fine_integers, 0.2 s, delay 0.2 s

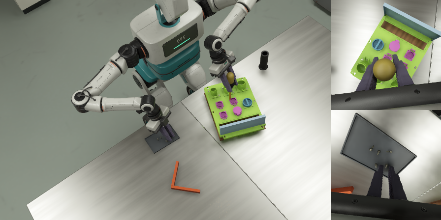R 397 -291 18, 29 11 -95, -36 93 0, 14. L 447 57 170, 37 10 -92, 26 -97 0, 35. Base. Camera 1211 -631 1663, -49 21 -85, 58 80 -14
39748,-29099,1824,-5200,27839,861,1380,44729,5679,16978,-30084,-3924,-5980,3489,0,0,0

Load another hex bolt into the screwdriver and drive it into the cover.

39806,-29101,1819,-5201,27845,866,1380,44553,5808,16370,-30112,-3926,-5942,2367,-2,11,4
